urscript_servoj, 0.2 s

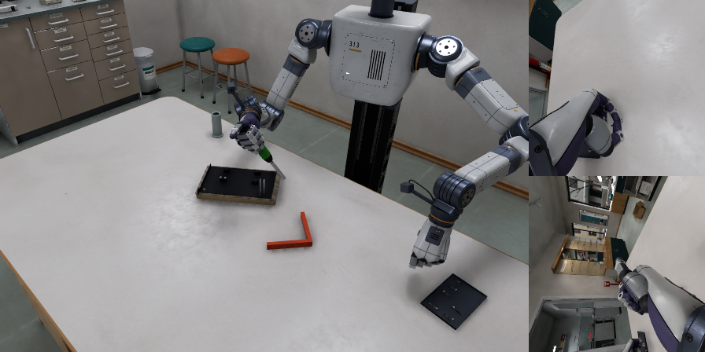R joints 17 20 -9 112 57 -38 96, 607 -110 315, 33 89 32, 89 -18 -41, 0, tips 54 100 78, 23 34 62, 5 30 66, -11 33 71, -28 43 75. L joints 50 55 -58 87 63 -68 32, 571 339 53, -30 -11 -95, -95 -4 31, 0, tips 18 -39 106, 20 -51 108, 7 -45 63, -10 -43 56, -22 -42 51. Torso joints 681. Base. Camera 1403 373 856, -69 -41 -59, -51 86 0
servoj([0.2909, 0.3420, -0.1543, 1.9594, 0.9997, -0.6559, 1.6745]) # right
rq_move(255) # right
set_thumb([0.054, 0.100, 0.078]) # right
set_index([0.023, 0.034, 0.062]) # right
set_middle([0.005, 0.030, 0.066]) # right
set_ring([-0.011, 0.033, 0.071]) # right
set_little([-0.028, 0.043, 0.075]) # right
servoj([0.8667, 0.9672, -1.0057, 1.5210, 1.1045, -1.1781, 0.5644]) # left
rq_move(255) # left
set_thumb([0.018, -0.039, 0.106]) # left
set_index([0.020, -0.051, 0.108]) # left
set_middle([0.007, -0.045, 0.063]) # left
set_ring([-0.010, -0.043, 0.056]) # left
set_little([-0.022, -0.042, 0.051]) # left
set_torso([0.681])
set_base([0.000, 0.000, 0.0000])

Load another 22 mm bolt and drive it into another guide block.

servoj([0.2926, 0.2254, -0.1615, 1.9450, 0.8310, -0.6957, 1.7913]) # right
set_index([0.022, 0.035, 0.061]) # right
set_middle([0.005, 0.032, 0.061]) # right
set_ring([-0.011, 0.034, 0.068]) # right
set_little([-0.028, 0.042, 0.074]) # right
servoj([0.8608, 0.9732, -1.0312, 1.6065, 1.0085, -1.1912, 0.7418]) # left
set_thumb([0.018, -0.043, 0.104]) # left
set_index([0.020, -0.047, 0.105]) # left
set_base([0.000, 0.000, 0.0001])
